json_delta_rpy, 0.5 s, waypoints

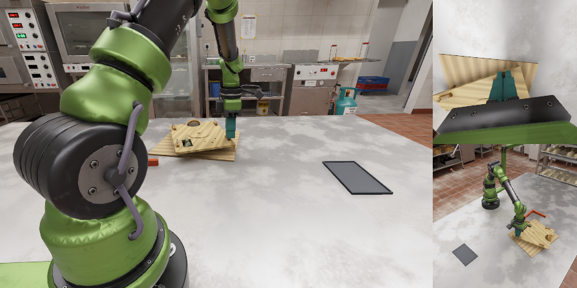R 446 -186 58, 0 0 -100, -100 -7 0, 5. Camera -174 -122 314, 90 -2 -43, -3 -100 -1

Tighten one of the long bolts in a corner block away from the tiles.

{"arm": {"position": {"x": -4.2, "y": 1.2, "z": -1.1}, "rotation": {"roll": 0.1, "pitch": -0.1, "yaw": -44.1}, "grip": 0.07}}
